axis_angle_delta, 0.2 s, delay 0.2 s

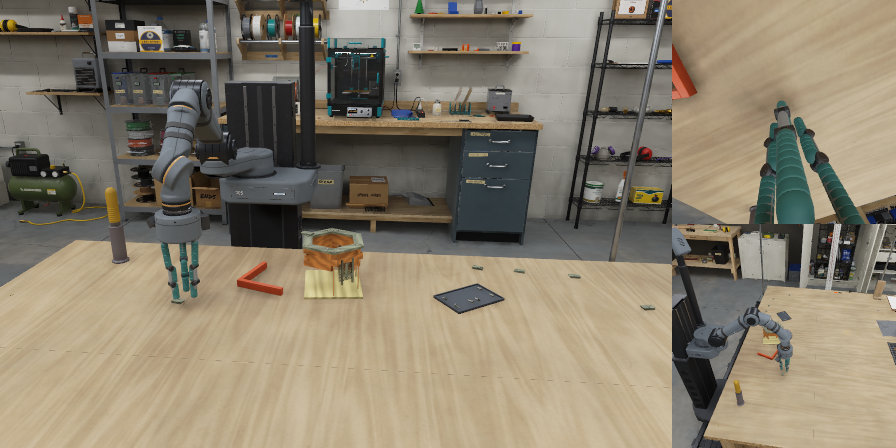R 622 -38 40, 0 0 -100, 96 28 0, 32. Base. Camera 1680 417 595, -94 -8 -33, -9 100 0

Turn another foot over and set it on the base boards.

position: -0.7 -1.2 -2.1; rotation: 0.01 0.05 1.00 1.0
base: 0.0 0.0 0.0
